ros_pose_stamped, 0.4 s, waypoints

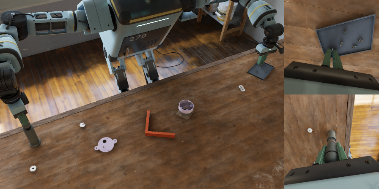R 357 -663 925, -1 1 -100, -98 -17 1, 31. L 371 612 775, 0 0 -100, -9 -100 0, 8. Base. Camera 1136 -538 1727, -62 31 -72, 44 90 1
right_pose: {position: {x: 0.3572, y: -0.6630, z: 0.9248}, orientation: {x: -0.766, y: 0.643, z: 0.007, w: 0.002}}
right_gripper: {position: 0.0307}
left_pose: {position: {x: 0.3715, y: 0.6116, z: 0.7750}, orientation: {x: 0.999, y: -0.044, z: 0.000, w: 0.001}}
left_gripper: {position: 0.0084}
base: {forward: 0.0000, left: 0.0000, turn_left: 0.000}

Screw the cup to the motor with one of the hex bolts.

right_pose: {position: {x: 0.3565, y: -0.6629, z: 0.9247}, orientation: {x: -0.766, y: 0.643, z: 0.009, w: 0.001}}
right_gripper: {position: 0.0000}
left_pose: {position: {x: 0.3716, y: 0.6114, z: 0.7750}, orientation: {x: 0.999, y: -0.044, z: 0.001, w: 0.001}}
left_gripper: {position: 0.0000}
